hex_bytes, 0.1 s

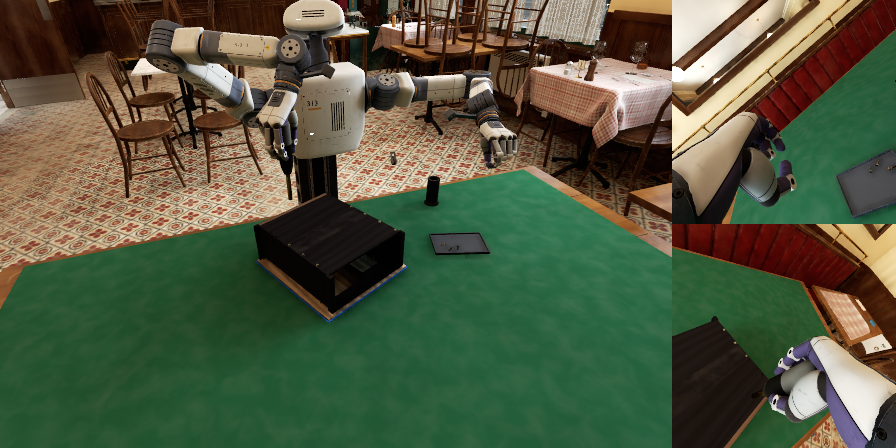R -134 369 876, 4 100 1, -50 3 -87, 25, tips 15 23 124, 24 62 125, 7 65 125, -11 44 56, -22 41 51. L 404 477 959, 2 87 -49, -3 49 87, 6, tips 17 -32 106, 18 -62 108, 6 -43 74, -10 -40 66, -21 -39 60. Base. Camera 1441, -2 55 83, 100 4 0

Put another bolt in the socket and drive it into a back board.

800800800800800800E4B800800800800800800800800800800800800800800800800800800800800800F0B8008008008008008008008008008008008008008008008017527FF
